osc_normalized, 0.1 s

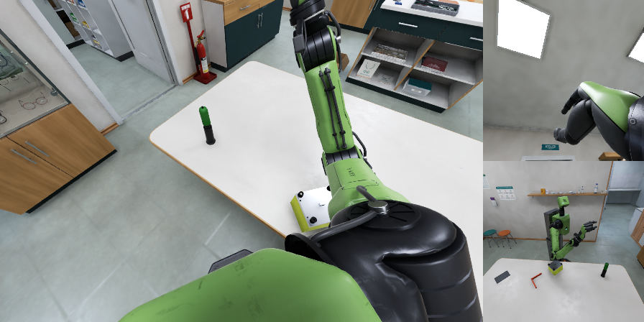R 551 -237 1419, 69 64 34, -4 -43 90, 20, tips 15 23 124, 15 71 126, 6 44 74, -10 40 66. Base. Head -22 56. Camera 116 -27 1435, 52 -21 -83, -38 -93 0

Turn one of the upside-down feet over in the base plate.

[-0.008, 0.000, 0.005, 0.000, 0.000, 0.000, 0.59, 0.000, 0.000, 0.000, 0.000, 0.000, 0.000, 0.000, 0.000, 0.000, 0.000, 0.000, 0.000, 0.000, 0.000, 0.000, 0.000, 0.000]
